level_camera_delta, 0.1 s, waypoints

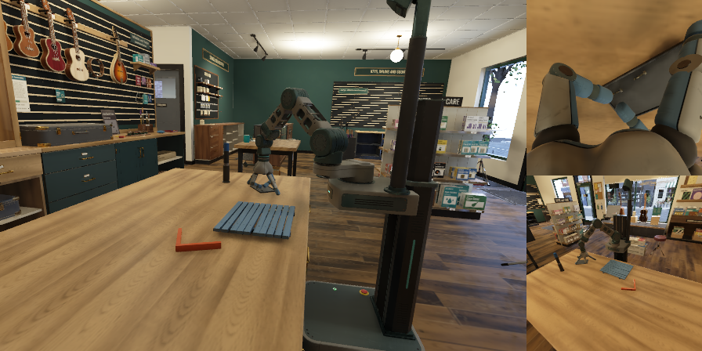R 9 389 1426, 0 100 1, 78 0 62, 14, tips 0 -16 127, 124 0 138, 0 16 127, -124 0 138. Base. Camera 398, 1 21 98, 100 -4 0

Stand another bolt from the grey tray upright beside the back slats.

R500512502499496500499t500500500i500500500m500500500r499500500 B500500500
